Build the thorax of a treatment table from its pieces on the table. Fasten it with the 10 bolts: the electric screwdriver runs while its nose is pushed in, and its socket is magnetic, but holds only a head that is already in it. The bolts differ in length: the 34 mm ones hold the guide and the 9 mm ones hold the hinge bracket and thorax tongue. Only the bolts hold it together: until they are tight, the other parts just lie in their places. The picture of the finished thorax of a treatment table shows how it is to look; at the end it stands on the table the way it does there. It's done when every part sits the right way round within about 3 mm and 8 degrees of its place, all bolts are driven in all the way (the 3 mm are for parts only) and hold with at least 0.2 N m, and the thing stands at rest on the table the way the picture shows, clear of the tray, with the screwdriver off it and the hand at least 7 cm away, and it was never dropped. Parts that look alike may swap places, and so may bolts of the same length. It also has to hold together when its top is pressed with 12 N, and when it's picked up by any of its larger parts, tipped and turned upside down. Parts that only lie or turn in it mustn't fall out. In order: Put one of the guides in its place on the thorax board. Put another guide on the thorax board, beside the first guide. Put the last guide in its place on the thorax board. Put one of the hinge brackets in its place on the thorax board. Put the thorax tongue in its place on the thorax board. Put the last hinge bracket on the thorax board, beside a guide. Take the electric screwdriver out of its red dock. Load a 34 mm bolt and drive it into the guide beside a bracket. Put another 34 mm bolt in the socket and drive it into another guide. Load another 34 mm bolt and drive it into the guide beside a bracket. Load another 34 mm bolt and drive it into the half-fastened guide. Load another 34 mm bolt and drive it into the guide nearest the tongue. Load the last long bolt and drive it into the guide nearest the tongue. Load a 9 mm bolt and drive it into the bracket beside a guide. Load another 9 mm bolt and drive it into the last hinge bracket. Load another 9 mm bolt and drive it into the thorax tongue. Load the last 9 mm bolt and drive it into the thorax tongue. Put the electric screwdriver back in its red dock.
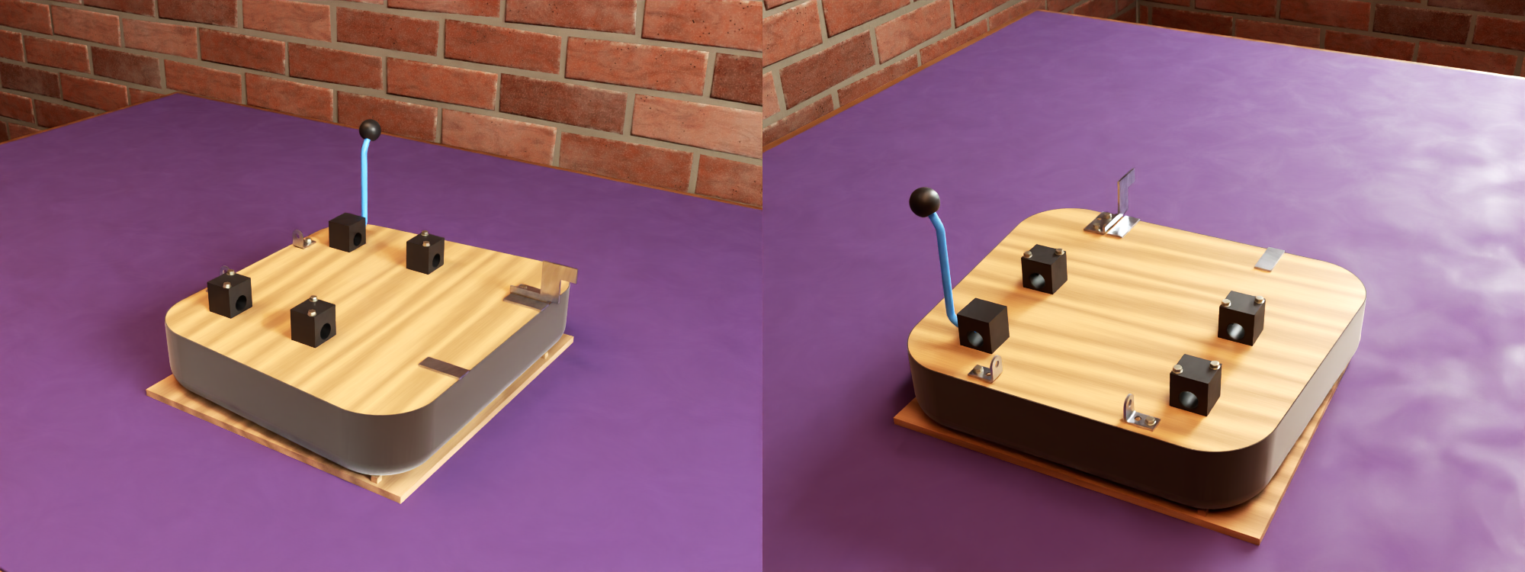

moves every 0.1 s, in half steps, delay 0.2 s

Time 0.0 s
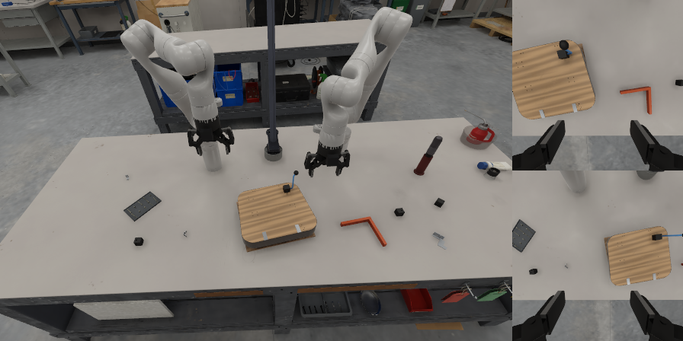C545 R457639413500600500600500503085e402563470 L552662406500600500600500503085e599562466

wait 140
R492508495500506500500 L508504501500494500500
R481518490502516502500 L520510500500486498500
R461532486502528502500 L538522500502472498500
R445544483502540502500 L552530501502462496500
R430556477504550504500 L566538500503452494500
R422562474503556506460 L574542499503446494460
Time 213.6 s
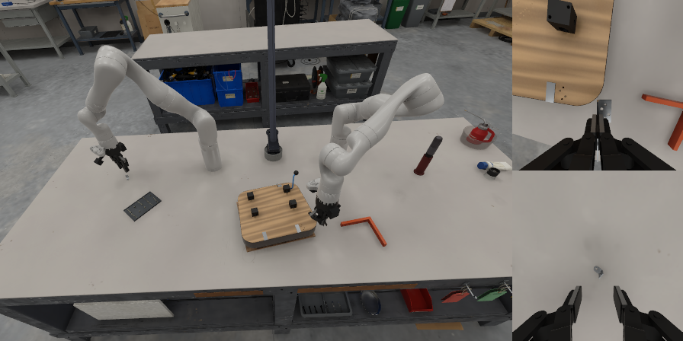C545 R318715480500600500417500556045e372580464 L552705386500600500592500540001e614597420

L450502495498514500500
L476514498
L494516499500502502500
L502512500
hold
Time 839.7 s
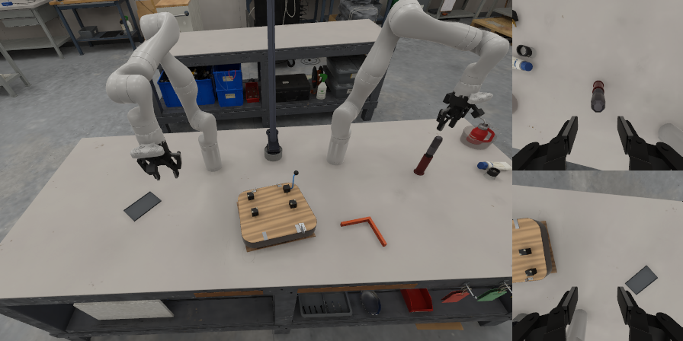C545 R414652401500600500401500489056e417558479 L693663472502600499405502469056e617560483

hold
hold
hold
hold
hold
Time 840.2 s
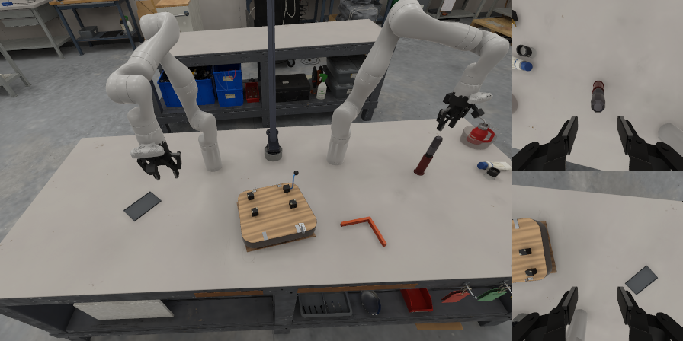C545 R414652401500600500401500489056e417558479 L693663472502600499405502469056e617560483

done
